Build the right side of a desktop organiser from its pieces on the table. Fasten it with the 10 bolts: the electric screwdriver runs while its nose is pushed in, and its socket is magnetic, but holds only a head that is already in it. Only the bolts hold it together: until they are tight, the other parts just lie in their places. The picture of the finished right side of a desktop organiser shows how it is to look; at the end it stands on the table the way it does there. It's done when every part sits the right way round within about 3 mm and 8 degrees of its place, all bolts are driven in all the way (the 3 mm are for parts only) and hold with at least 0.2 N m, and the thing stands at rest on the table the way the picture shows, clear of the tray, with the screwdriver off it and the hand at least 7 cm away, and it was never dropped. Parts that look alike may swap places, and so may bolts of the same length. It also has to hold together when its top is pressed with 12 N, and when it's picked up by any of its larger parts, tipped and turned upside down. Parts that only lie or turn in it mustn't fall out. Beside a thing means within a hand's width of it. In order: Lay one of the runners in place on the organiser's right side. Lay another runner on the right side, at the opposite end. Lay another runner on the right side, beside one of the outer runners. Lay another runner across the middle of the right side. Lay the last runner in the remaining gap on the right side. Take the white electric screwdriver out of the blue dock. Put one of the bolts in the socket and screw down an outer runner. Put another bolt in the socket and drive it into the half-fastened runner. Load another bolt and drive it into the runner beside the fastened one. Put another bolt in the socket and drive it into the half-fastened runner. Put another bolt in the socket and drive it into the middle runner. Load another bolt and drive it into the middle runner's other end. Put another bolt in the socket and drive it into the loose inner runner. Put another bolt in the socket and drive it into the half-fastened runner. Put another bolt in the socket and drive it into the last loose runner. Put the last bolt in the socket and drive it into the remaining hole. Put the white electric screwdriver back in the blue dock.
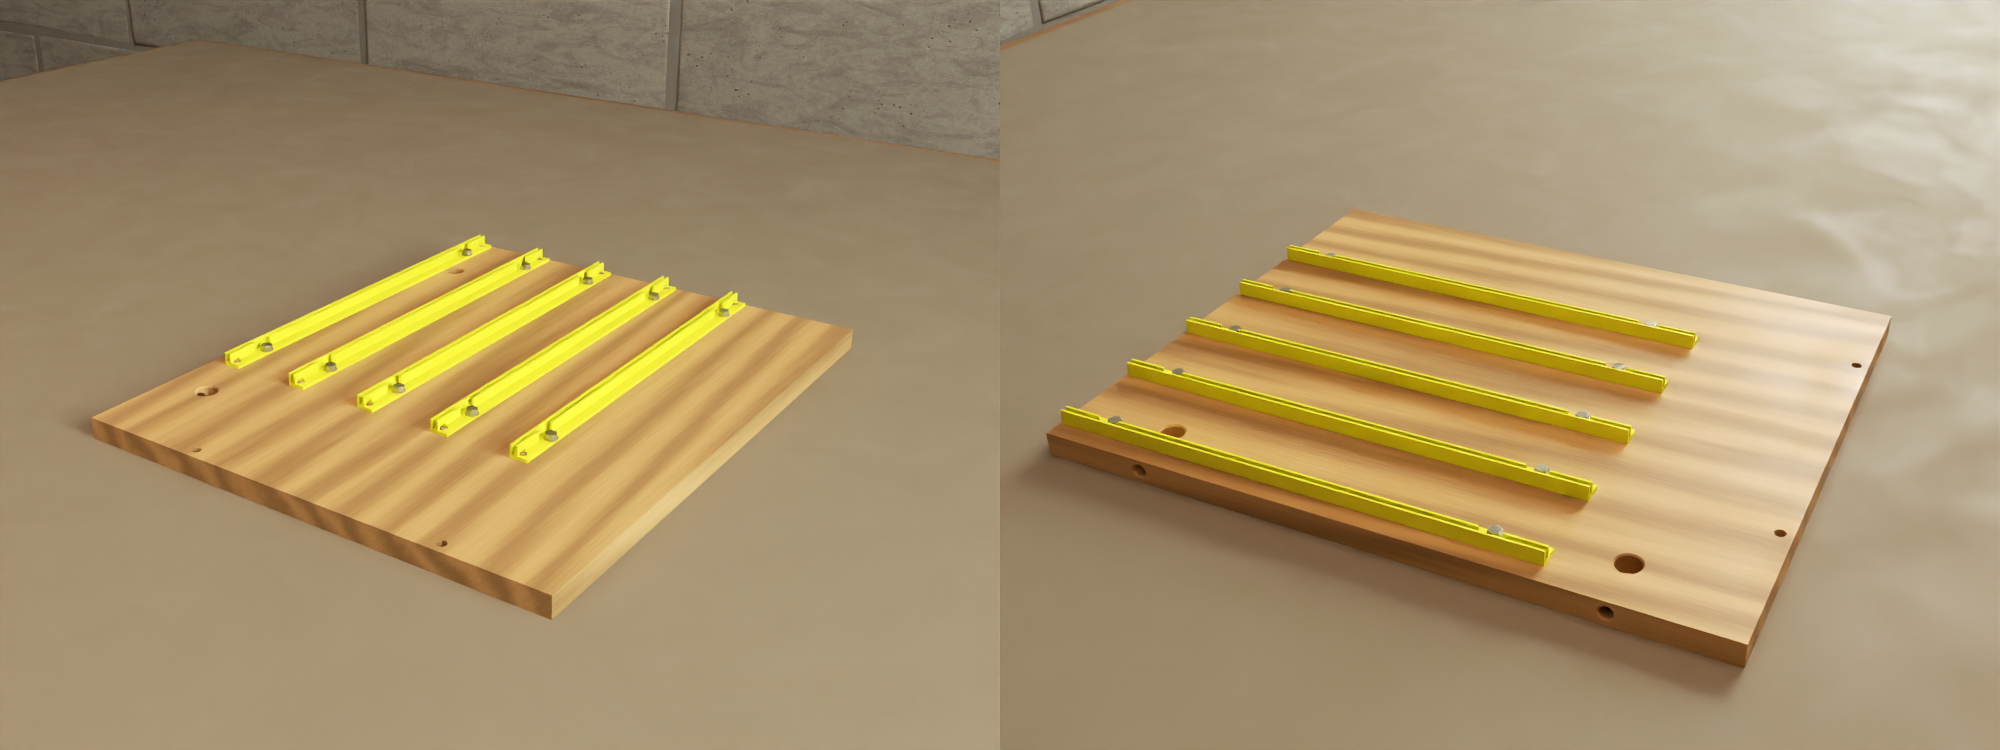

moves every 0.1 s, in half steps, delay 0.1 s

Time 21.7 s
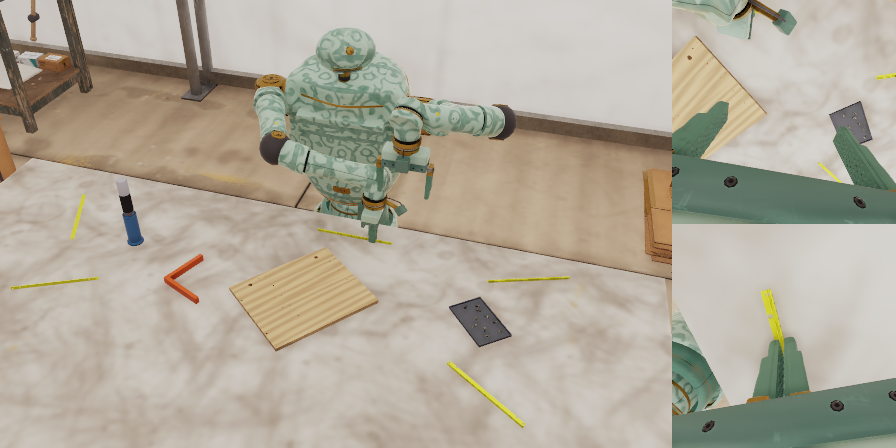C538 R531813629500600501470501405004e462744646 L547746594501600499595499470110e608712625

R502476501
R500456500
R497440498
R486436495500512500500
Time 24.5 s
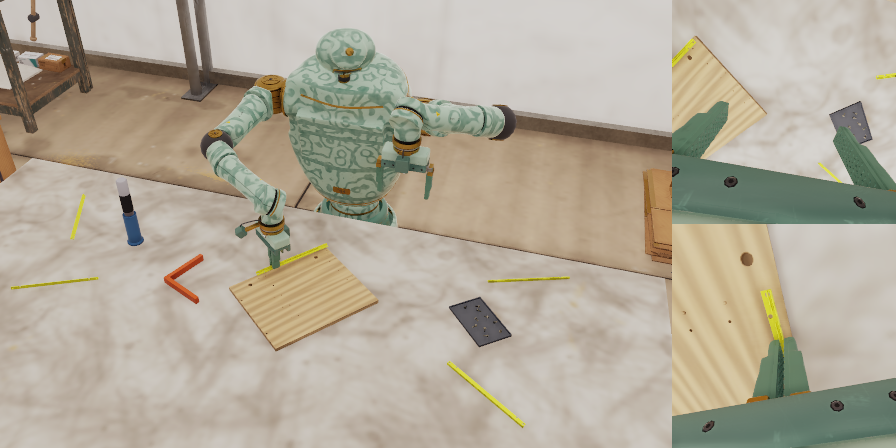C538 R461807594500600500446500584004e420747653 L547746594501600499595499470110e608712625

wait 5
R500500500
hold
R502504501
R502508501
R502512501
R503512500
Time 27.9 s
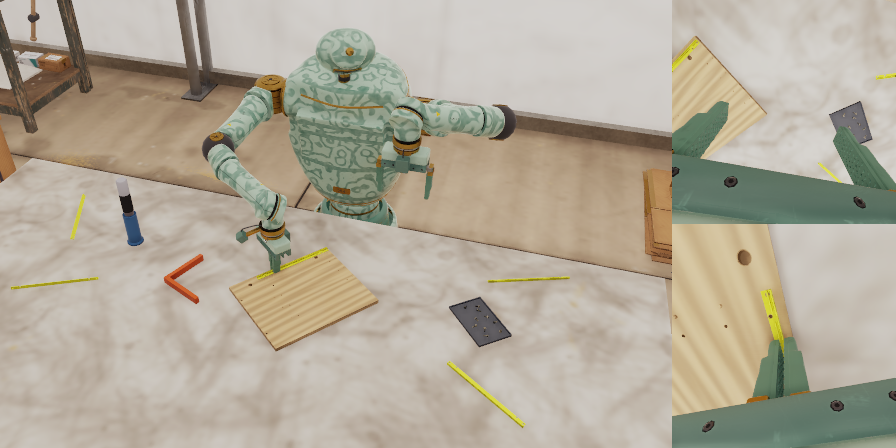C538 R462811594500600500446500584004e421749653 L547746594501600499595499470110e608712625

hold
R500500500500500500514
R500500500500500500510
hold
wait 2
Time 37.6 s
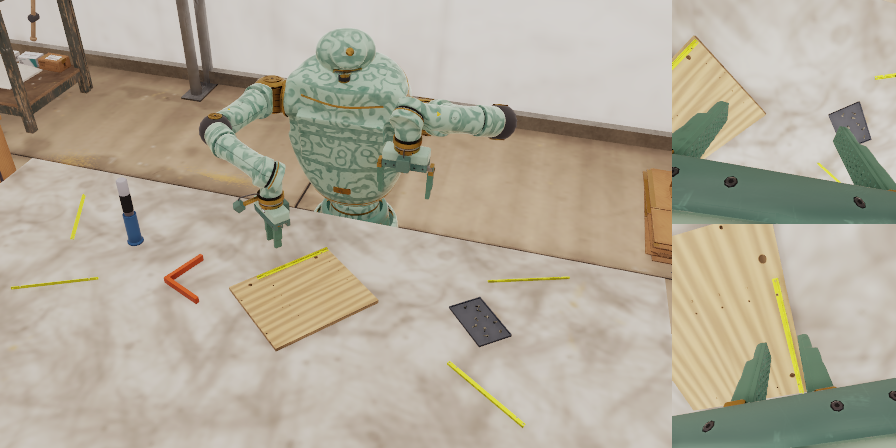C538 R463786593501600500445501584030e422734652 L548745594501600499596498471110e610712625

B512546556
B513550561
B512548559
B510541550
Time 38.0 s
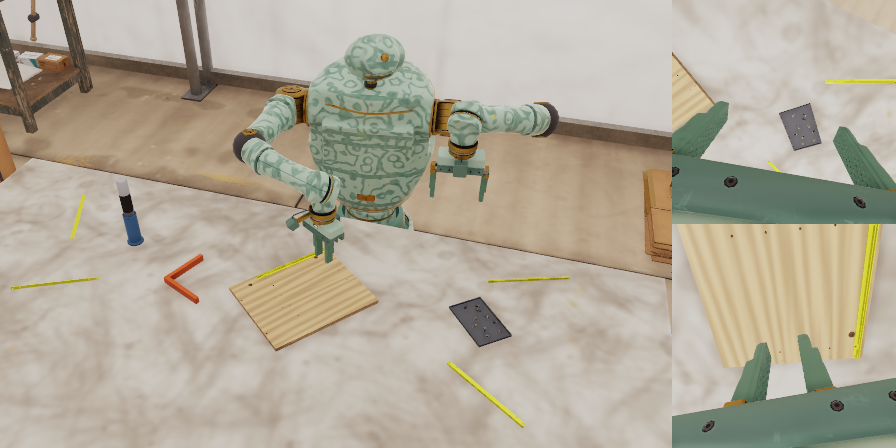C538 R507786574501600500432500573030e460734623 L591746590501600499599499487110e649712633

B507528535
B504514517
B503507509
B506509512
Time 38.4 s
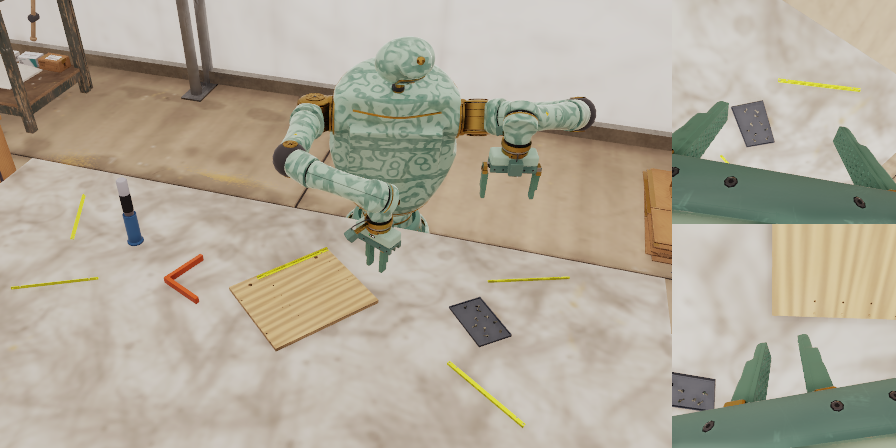C538 R530786569500600500426500567030e473734615 L612746591500600499600500496110e662712637

B510515521
B513522529
B515526535
B517529540
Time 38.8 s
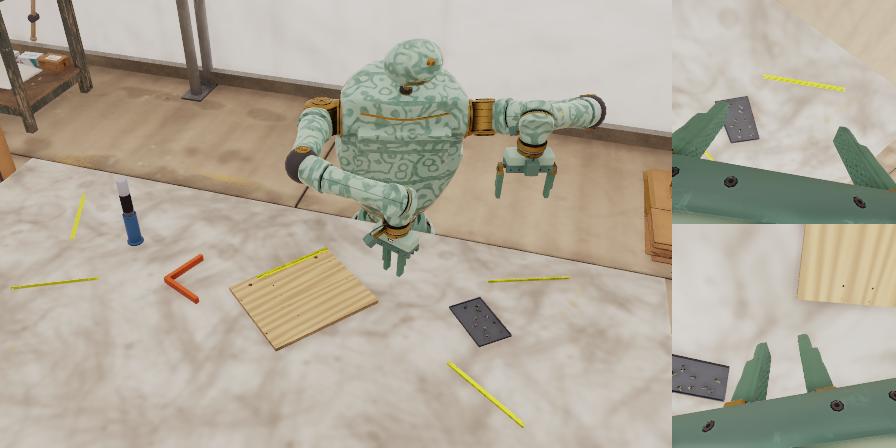C538 R543786564501600500422500563030e485734607 L624746591501600499600499501110e672712640

B517530542
B517530541
B516528538
B515525533
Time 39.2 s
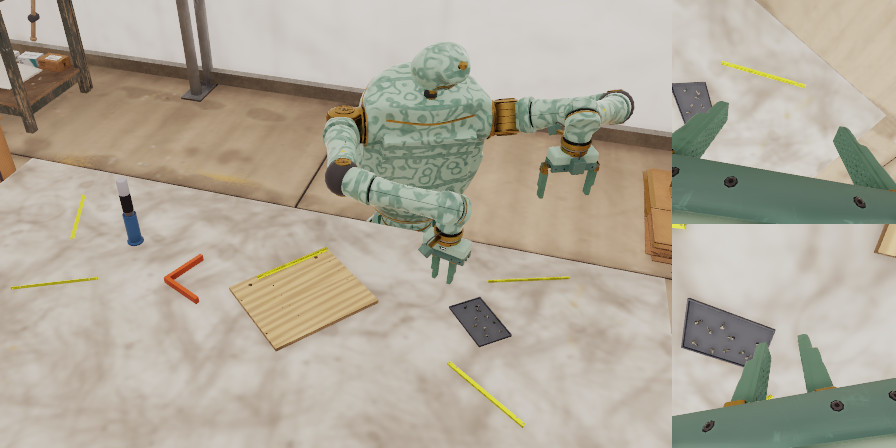C538 R578786556500600500414500552030e517734590 L654746593501600500599499514110e698712650

L499498502 B512519527
B508513519
B504507509
hold
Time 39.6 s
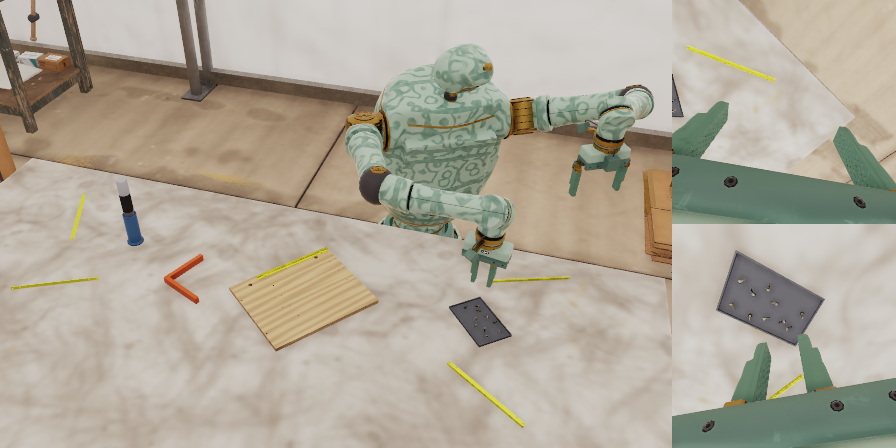C538 R596786554500600500411500546030e531734585 L670746596501600500598499521110e707712654

hold
hold
hold
hold
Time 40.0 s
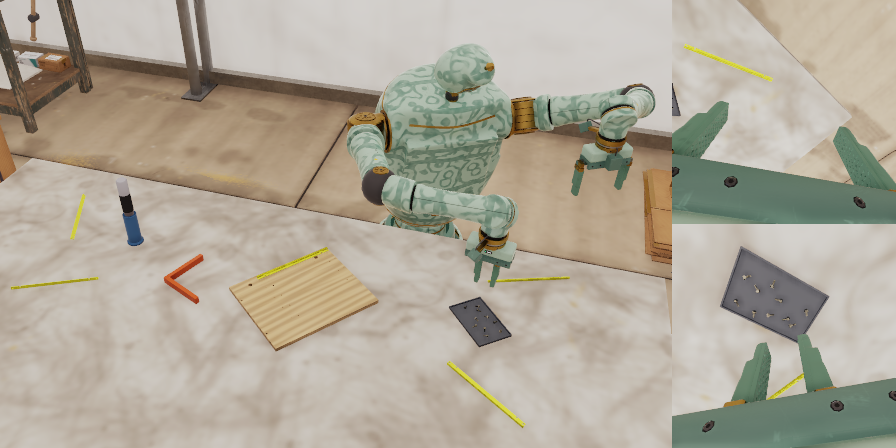C538 R596786554501600500411500546030e531734585 L670746596501600500598499521110e707712654

hold
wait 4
R500498503500502500500
R509500514500512500500
R521502528500526500500
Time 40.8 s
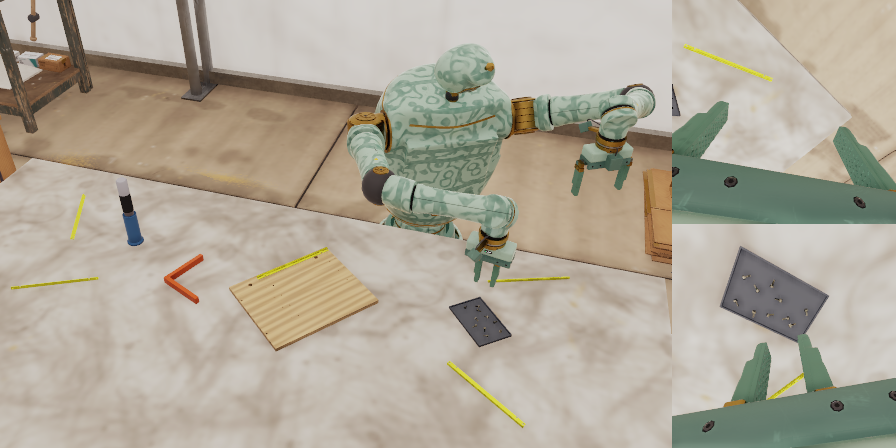C538 R597786555501600500413500549030e531734585 L670746596501600500598499521110e707712654

R539504552500546500500
R553506570500564500500
R562506581500574500500
R564506585500578500500
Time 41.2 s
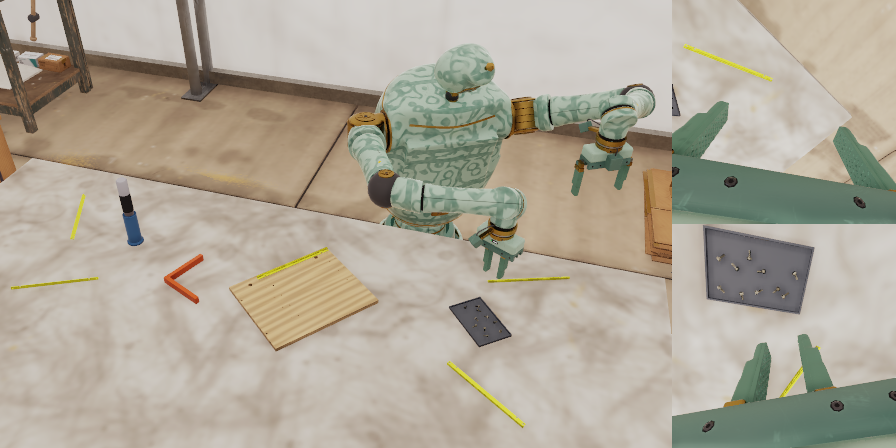C538 R607787568501600500440500580030e537737585 L670746596501600500598499521110e707712654

R565506584500578500500
R560506577500572500500
R547504560500556500500
R530502540500538500500
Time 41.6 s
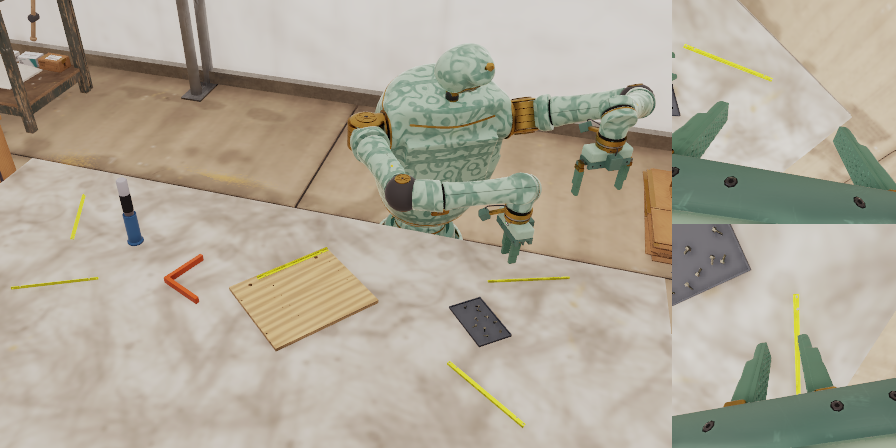C538 R618788582500600499482501598030e545740587 L670746596501600500598499521110e707712654

R514502521
R504502508501506498500
hold
R500498500500500500500
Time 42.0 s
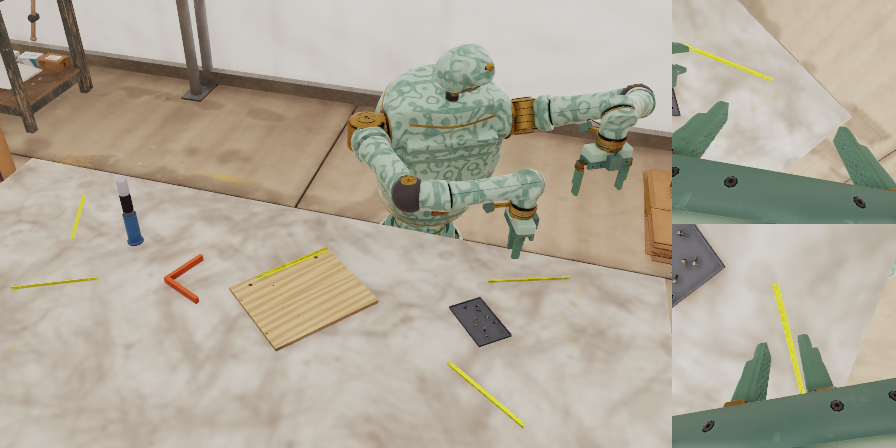C538 R621789586500600500495500600030e549742588 L670746596501600500598499521110e707712654

hold
R499498502
hold
hold
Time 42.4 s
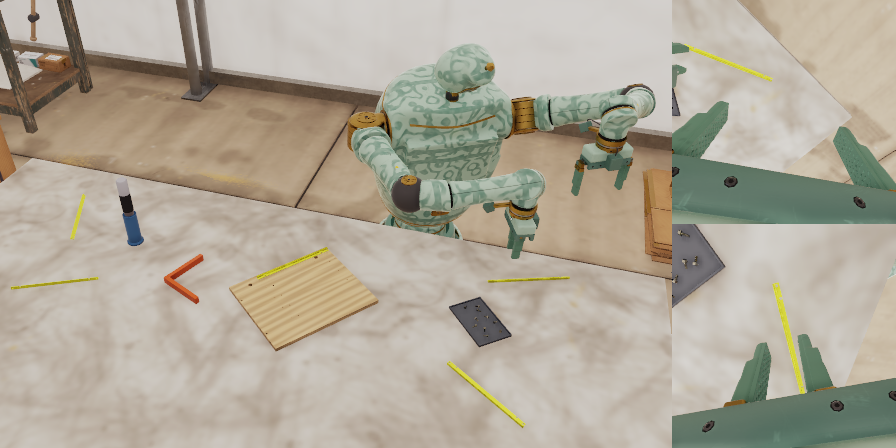C538 R621789586500600499495501600030e549742588 L670746596501600500598499521110e707712654

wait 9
R500504500
R502518501
R503536500
R504554498
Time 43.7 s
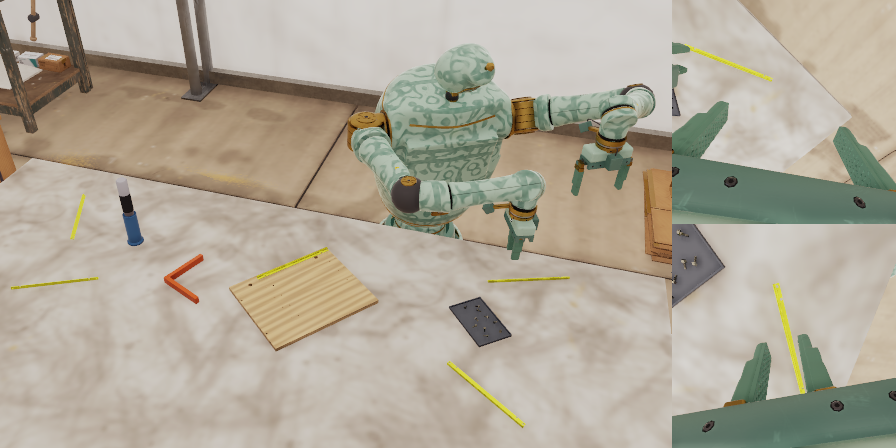C538 R621791586500600499495501600030e550745588 L670746596501600500598499521110e707712654

R504566498502500501493
R503570500
R501566498500498500493
R500554500498498499495
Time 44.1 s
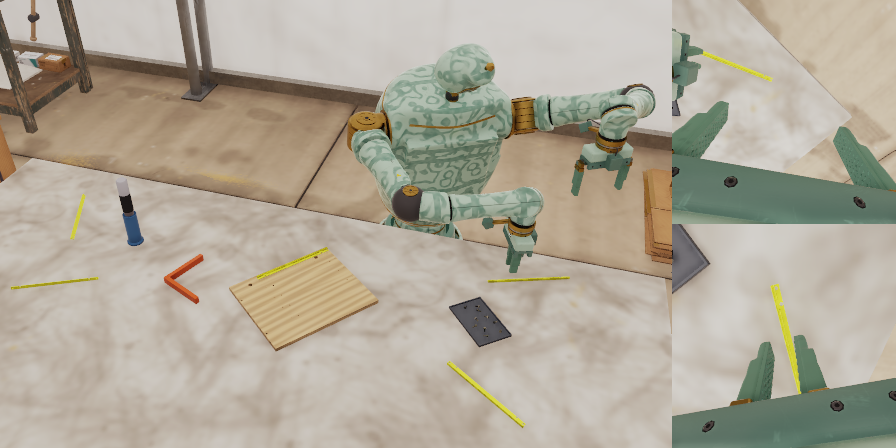C538 R622805585499600501494499600019e550753589 L670746596501600500598499521110e707712654

R500538500
R500524500
R500512500
hold
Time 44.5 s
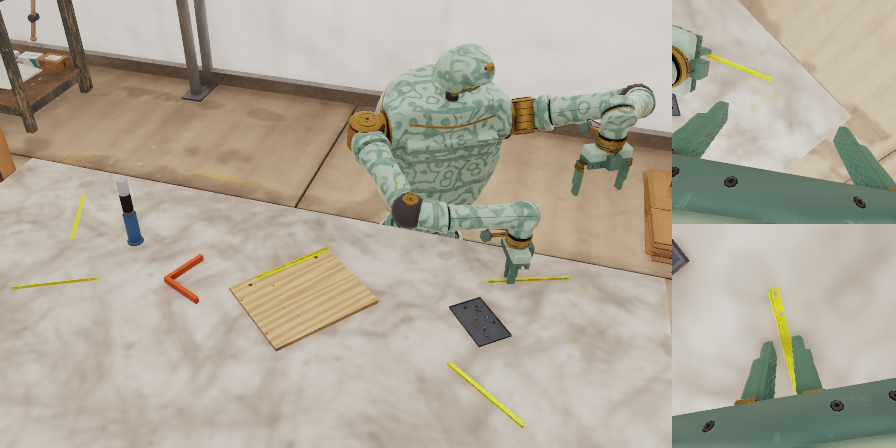C538 R622813585499600500494500600018e550757590 L670746596501600500598499521110e707712654

hold
R499498502500500500493
hold
hold
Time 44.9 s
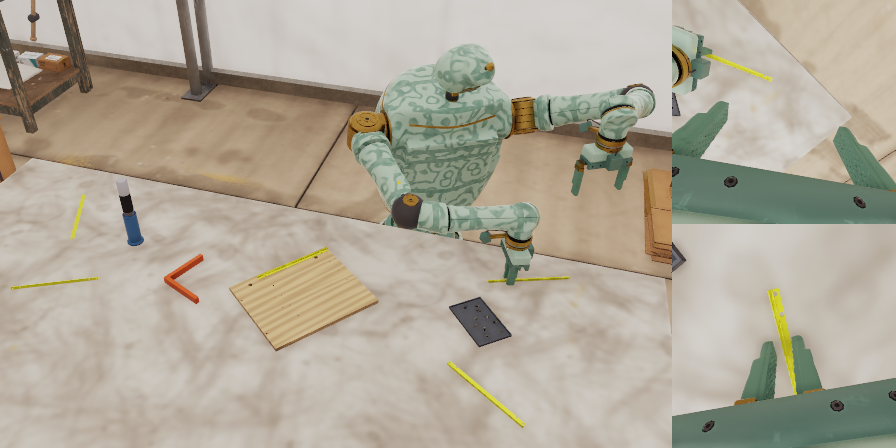C538 R622813585499600500494500600011e550757590 L670746596501600500598499521110e707712654

R500498500500500500496
hold
R499498502500500500497
hold
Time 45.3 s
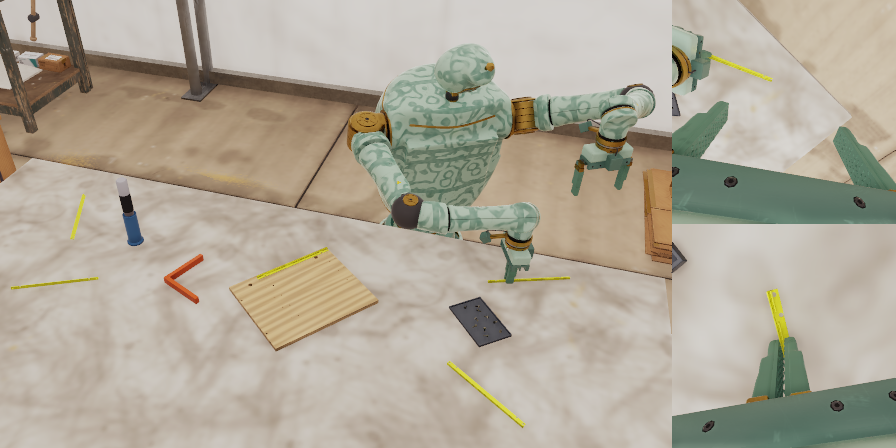C538 R622813585499600500494500600004e550757590 L670746596501600500598499521110e707712654

hold
R500500500500500500504
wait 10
R500496503
R500488503
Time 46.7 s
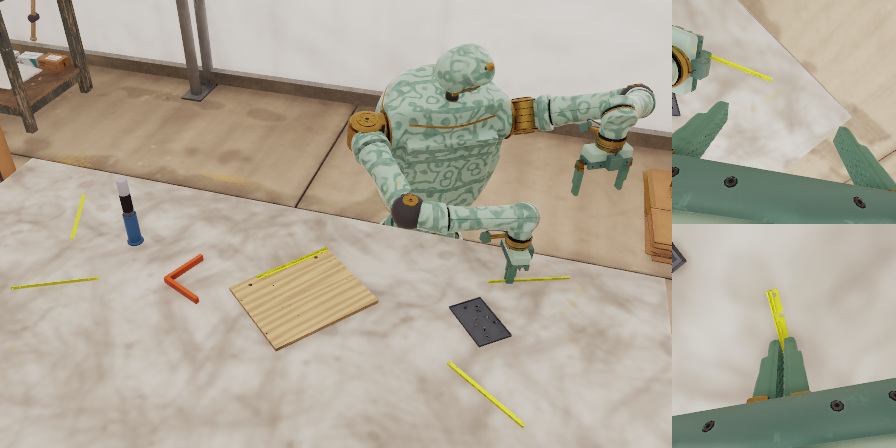C538 R622813585499600500494500600004e550757590 L670746596501600500598499521110e707712654

R502476501
R500454500
R497436500
R486436499500488500500
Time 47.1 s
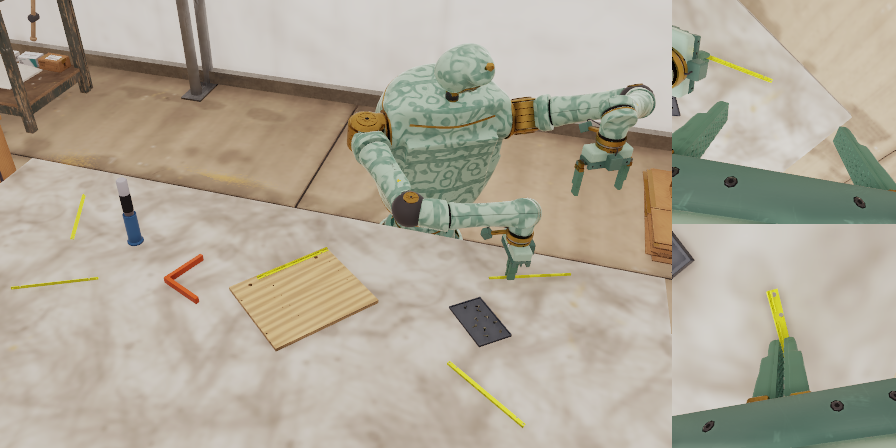C538 R622806585500600500494500600004e550752589 L670746596501600500598499521110e707712654

R471448498500474500500
R449468494500454500500e450480483
R432484491502438501500
R422496491502428501500
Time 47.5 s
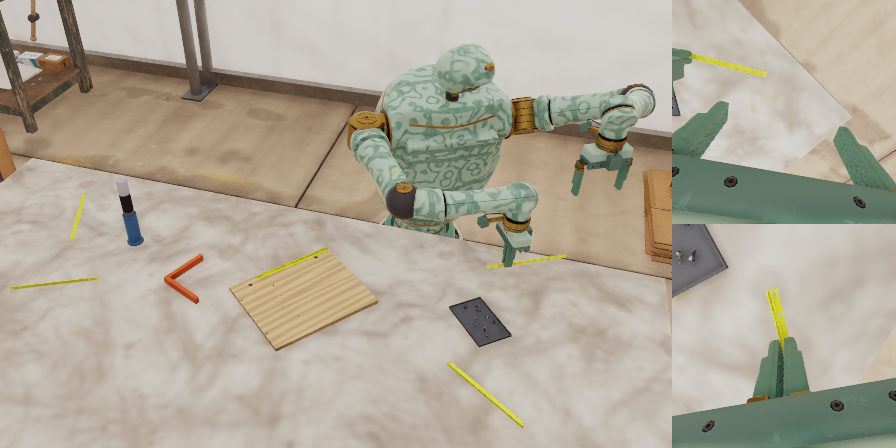C538 R617798584500600499475501597004e544747587 L670746596501600500598499521110e707712654

R419498492500424500500
R416500492500424500500
R416500492502424501500
R416500492500424503500
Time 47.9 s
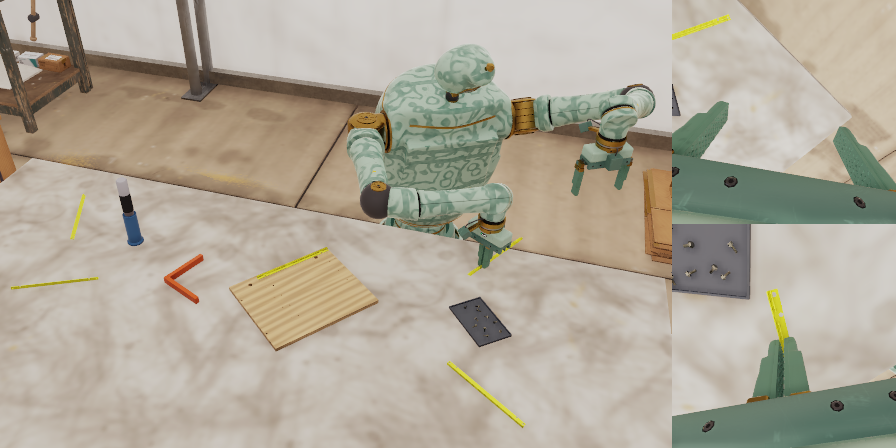C538 R600797582501600500429501571004e527744584 L670746596501600500598499521110e707712654

R417498490499422502500
R417498490500424500500
R417500490502424501500
R417500490502422501500
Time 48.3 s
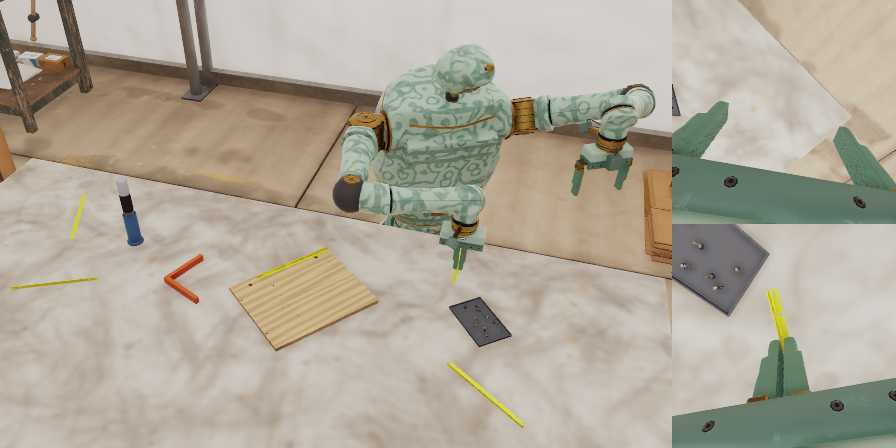C538 R581797580500600500401500516004e506738586 L670746596501600500598499521110e707712654

R417500490500424500500
R417500490500424500500
R417500490499424502500
R417500490499422502500
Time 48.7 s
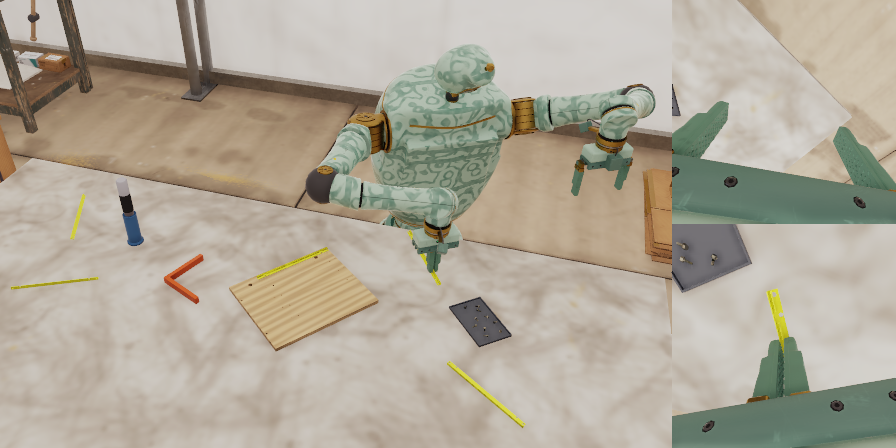C538 R563797578500600500408501461004e490735593 L670746596501600500598499521110e707712654

R419498492499424502500
R417500490502424501500
R417500490502422501500
R417502490500422500500
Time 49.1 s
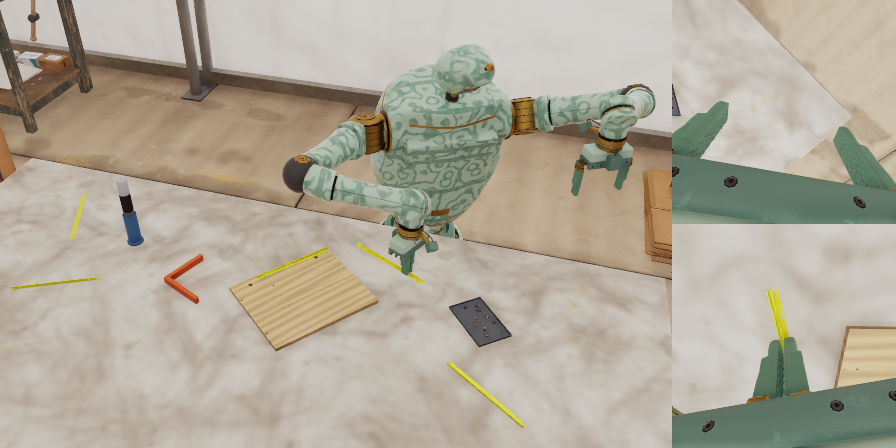C538 R546798576500600501443501418004e476733602 L670746596501600500598499521110e707712654

R419500492499424502500
R419498492499424502500
R416498492499422502500
R417498490502422501500
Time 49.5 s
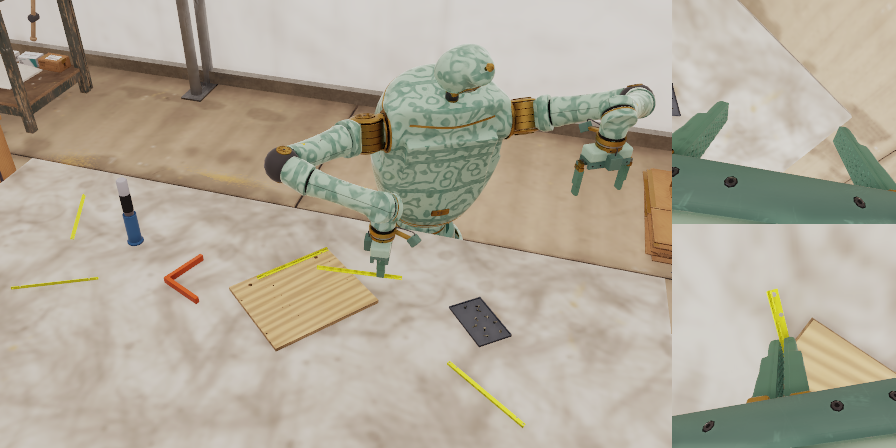C538 R529798574501600500495500400004e465733612 L670746596501600500598499521110e707712654

R420500490502424501500
R432508491499434502500
R442516494499446502500
R465528496500466503500
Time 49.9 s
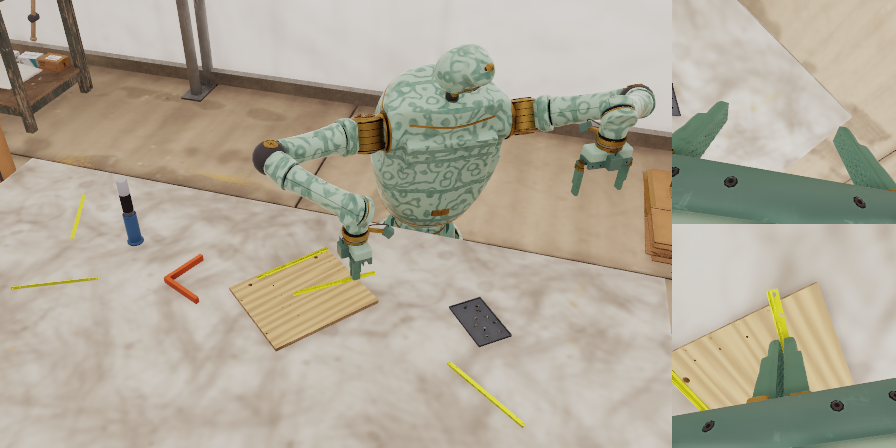C538 R515799572501600500540500408004e460735620 L670746596501600500598499521110e707712654

R483540500502484501500e499504502
R494536501
R500524503
R502512501
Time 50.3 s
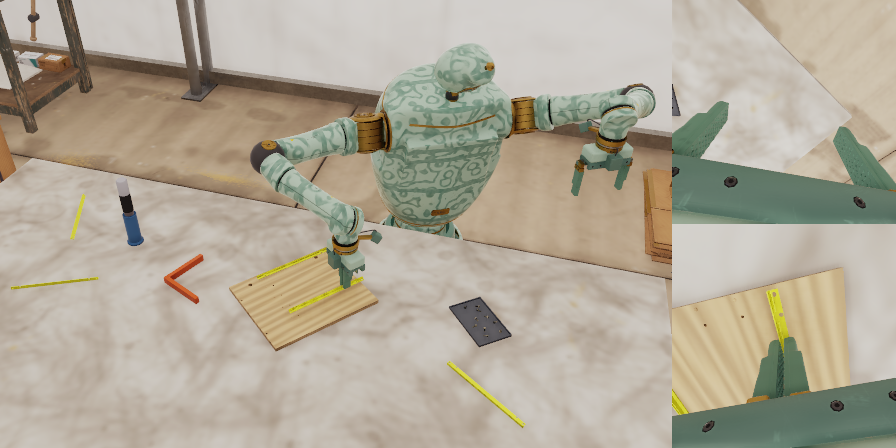C538 R510806572500600501554501416004e459736621 L670746596501600500598499521110e707712654

hold
hold
hold
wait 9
R499504502
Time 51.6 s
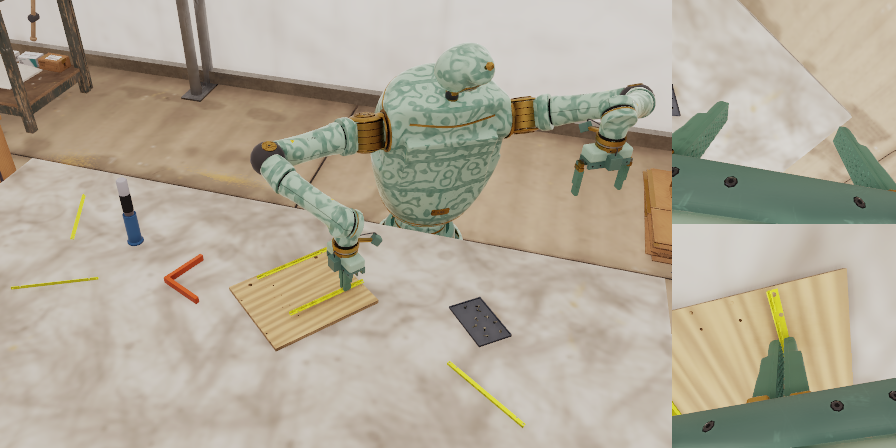C538 R510807572500600501554501416004e459737621 L670746596501600500598499521110e707712654

R499510502499500502500
R499512502
R500512500
R500510500
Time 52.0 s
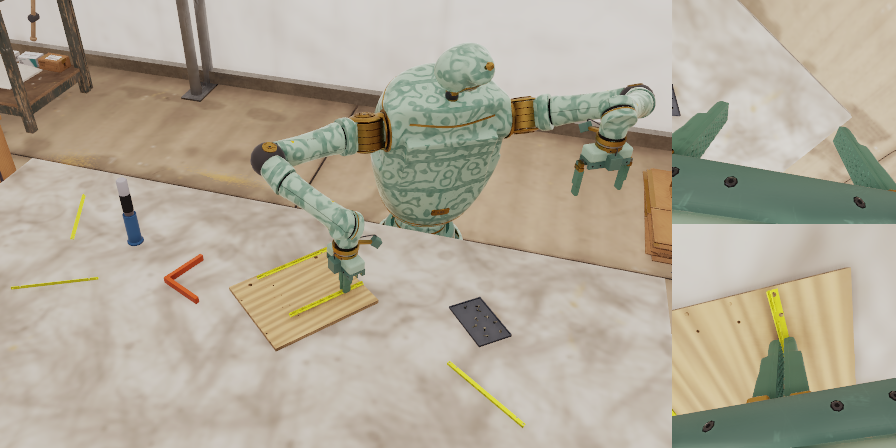C538 R510810572499600500554501416004e459737621 L670746596501600500598499521110e707712654

R500506500
R499502502
hold
hold
hold
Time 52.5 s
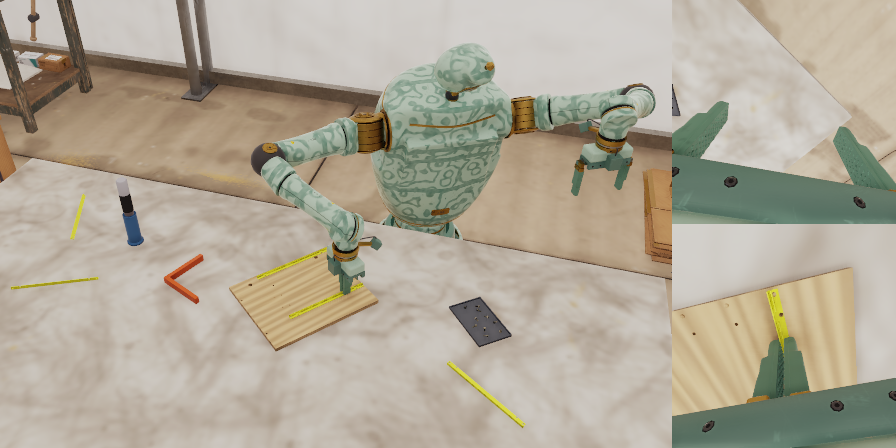C538 R510810572500600500554501416004e459738620 L670746596501600500598499521110e707712654

hold
hold
hold
R499500502500500500515
R499502502500500500510
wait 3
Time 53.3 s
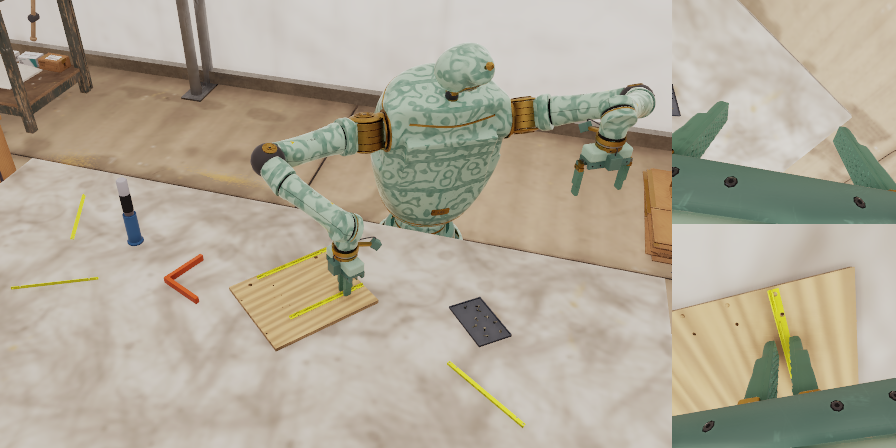C538 R509811572500600500554501416013e459738621 L670746596501600500598499521110e707712654

hold
R500498500500500500505
R502492501
R502482501500500500505
R499460502
